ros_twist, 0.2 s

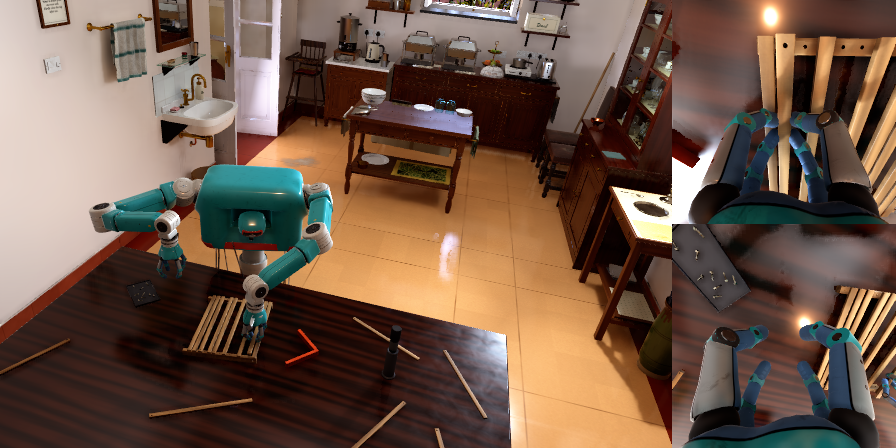R 351 -268 930, 0 1 -100, 71 70 1, 50, tips 0 -32 123, 31 0 123, 0 31 123, -31 0 123. L 552 51 802, 5 -1 -100, 61 -79 4, 16, tips 0 16 122, 14 0 122, 0 -14 122, -14 0 122. Base. Camera 1946 164 2069, -87 9 -49, 5 100 8

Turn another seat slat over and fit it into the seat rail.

right_twist: {linear: {x: 0.000, y: 0.000, z: 0.000}, angular: {x: 0.00, y: 0.00, z: 0.00}}
right_gripper: {position: 0.050}
right_thumb: {thumb_x: 0.000, thumb_y: 0.000, thumb_z: 0.000}
right_index: {index_x: 0.000, index_y: 0.000, index_z: 0.000}
right_middle: {middle_x: 0.000, middle_y: 0.000, middle_z: 0.000}
right_ring: {ring_x: 0.000, ring_y: 0.000, ring_z: 0.000}
left_twist: {linear: {x: 0.000, y: 0.000, z: 0.000}, angular: {x: 0.00, y: 0.00, z: 0.00}}
left_gripper: {position: 0.001}
left_thumb: {thumb_x: 0.000, thumb_y: 0.000, thumb_z: 0.000}
left_index: {index_x: 0.000, index_y: 0.000, index_z: 0.000}
left_middle: {middle_x: 0.000, middle_y: 0.000, middle_z: 0.000}
left_ring: {ring_x: 0.000, ring_y: 0.000, ring_z: 0.000}
cmd_vel: {linear: {x: 0.000, y: 0.000}, angular: {z: 0.00}}
